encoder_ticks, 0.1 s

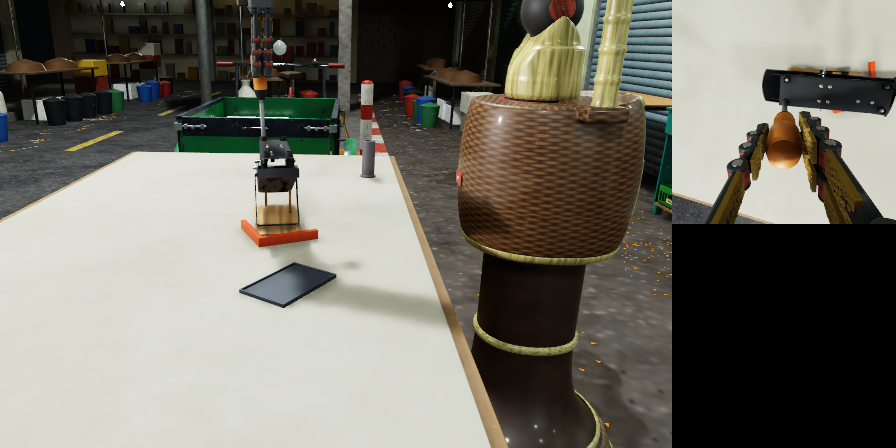R joints -3 25 13 87 -8 54 -9, 669 -2 344, 3 -12 -99, -29 95 -12, 36. Torso joints 301. Base. Camera 454 1289 400, 3 -95 -31, -100 -3 1
2017,2333,2191,3044,1951,2659,1948,36,301,0,0,2048

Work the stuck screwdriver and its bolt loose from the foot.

2017,2334,2199,3050,1948,2640,1957,20,301,0,0,2048
